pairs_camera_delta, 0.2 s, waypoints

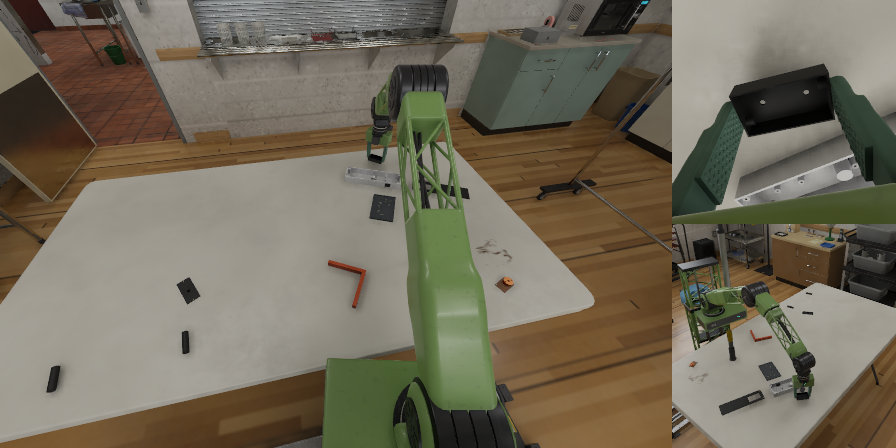R 195 -324 1240, 0 67 74, 87 37 -33, 68. Base. Head 2 48. Camera 747, 0 -67 -74

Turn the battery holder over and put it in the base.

position x=-21 y=+8 z=-26 rotation rx=+0.0 ry=-2.3 rz=-2.6 grip=-4
